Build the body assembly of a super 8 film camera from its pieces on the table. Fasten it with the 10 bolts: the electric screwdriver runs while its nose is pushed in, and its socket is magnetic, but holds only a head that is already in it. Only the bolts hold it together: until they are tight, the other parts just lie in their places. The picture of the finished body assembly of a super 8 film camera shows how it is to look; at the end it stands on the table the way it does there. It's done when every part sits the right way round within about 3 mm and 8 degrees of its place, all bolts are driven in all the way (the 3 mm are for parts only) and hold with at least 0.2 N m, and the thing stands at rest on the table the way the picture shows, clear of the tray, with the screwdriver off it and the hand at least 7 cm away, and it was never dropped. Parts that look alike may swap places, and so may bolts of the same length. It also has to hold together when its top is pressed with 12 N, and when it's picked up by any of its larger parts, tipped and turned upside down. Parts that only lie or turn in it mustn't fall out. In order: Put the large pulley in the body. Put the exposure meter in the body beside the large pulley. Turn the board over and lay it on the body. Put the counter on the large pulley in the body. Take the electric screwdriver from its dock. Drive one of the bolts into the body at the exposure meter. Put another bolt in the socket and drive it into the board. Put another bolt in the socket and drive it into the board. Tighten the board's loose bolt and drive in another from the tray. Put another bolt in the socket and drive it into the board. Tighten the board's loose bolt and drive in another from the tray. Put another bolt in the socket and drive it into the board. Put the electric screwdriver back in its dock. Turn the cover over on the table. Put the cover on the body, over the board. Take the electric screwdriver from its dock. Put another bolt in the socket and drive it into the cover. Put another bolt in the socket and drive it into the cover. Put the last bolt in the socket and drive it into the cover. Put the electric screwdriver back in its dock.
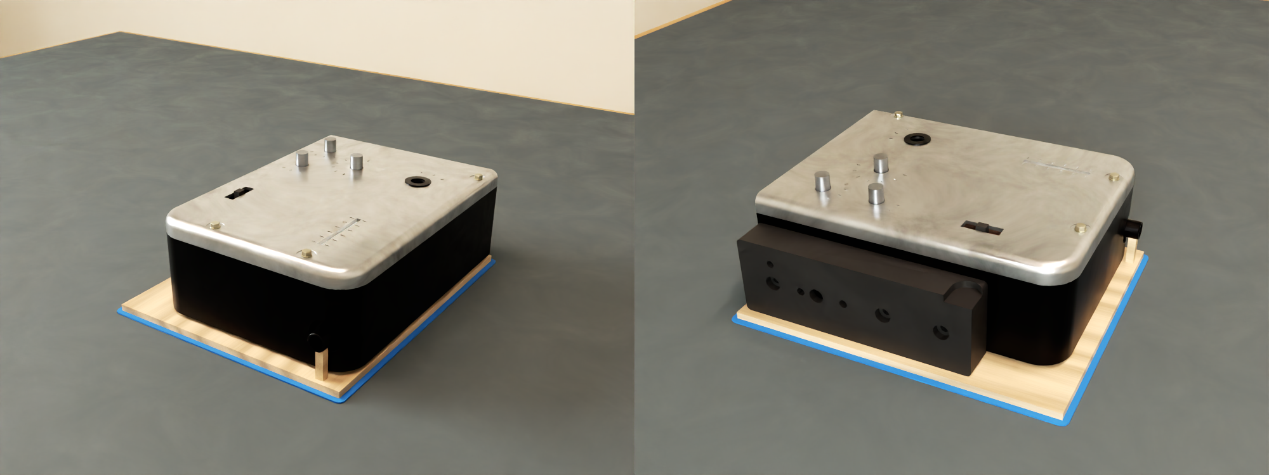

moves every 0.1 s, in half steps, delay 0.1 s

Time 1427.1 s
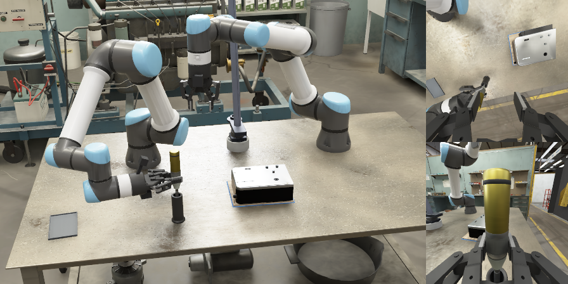C525 R465719644595500531531500405033 L486666671500600500599500487059

R499520502
R500508500
hold
hold
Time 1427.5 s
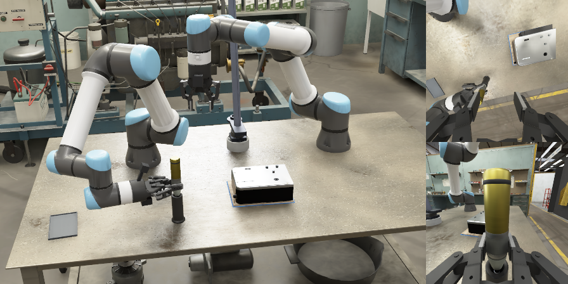C525 R465724644595501530530500405033 L486666671500600500599500487059

hold
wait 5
R500502500
R499504502
R499506502
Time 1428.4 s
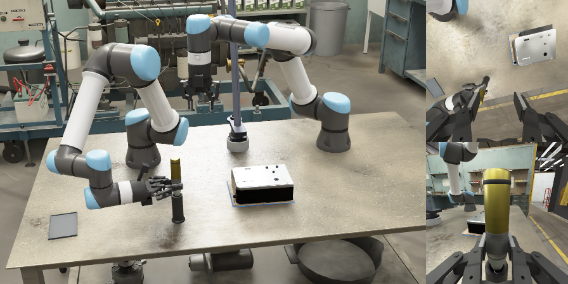C525 R465724644595501530530500405033 L486666671500600500599500487059

R499506502
R499508502
R500508500
R500508500
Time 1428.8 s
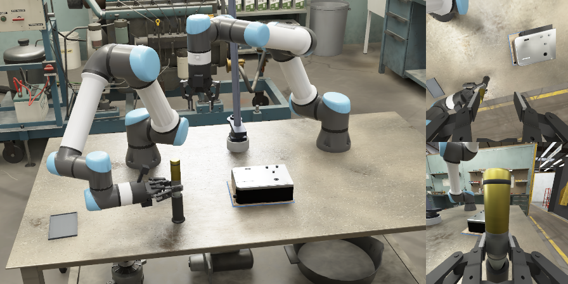C525 R465726645595501530530500405033 L486666671500600500599500487059

R500508503
R500498500
hold
hold
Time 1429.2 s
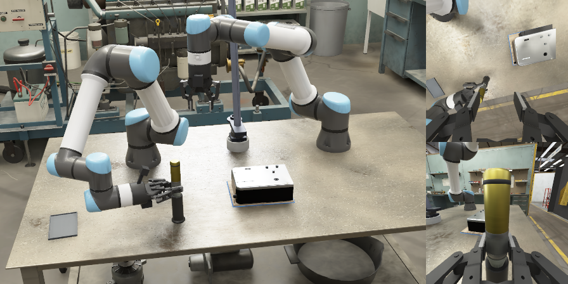C525 R465726645595501530530500405033 L486666671500600500599500487059

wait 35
R502500501500500500523
hold
hold
hold
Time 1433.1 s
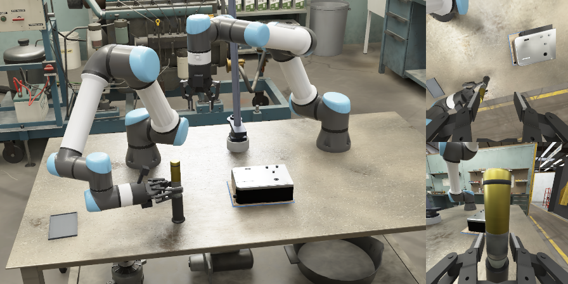C525 R465726645595501530530500405056 L486666671500600500599500487059

R497500500
R490500497
R479500491
R460502487
